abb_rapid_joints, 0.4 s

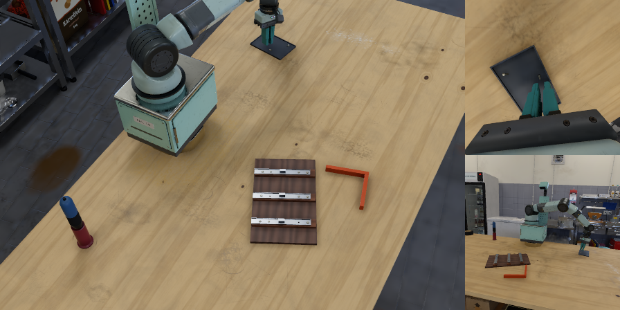R joints -64 74 37 73 -47 59 -43, 68 519 39, 2 -16 -99, -43 -89 14, 10. Camera 917 -1001 1465, -37 53 -77, 86 51 -6
MoveAbsJ [-63.6,74.2,37.3,72.5,-47.2,58.8,-43.0], vmax, fine, tool0;
g_MoveTo 10.1;

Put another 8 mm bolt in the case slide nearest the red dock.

MoveAbsJ [-62.5,74.1,37.2,73.3,-47.3,58.2,-43.4], vmax, fine, tool0;
